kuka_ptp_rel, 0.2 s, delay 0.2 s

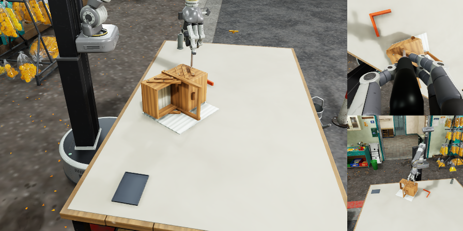R joints 15 31 -22 80 -15 84 3, 580 -317 320, -1 -3 -100, 42 -91 2, 16, tips 0 -22 175, 30 17 178, 0 17 177, -30 95 176. Torso joints 744. Base. Camera 486 -1762 855, 1 84 -55, 100 -1 0

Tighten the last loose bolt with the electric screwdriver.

PTP_REL {A1 0.04, A2 0.20, A3 0.04, A4 0.12, A5 0.21, A6 -0.38, A7 0.10}
GRIP(1.5)
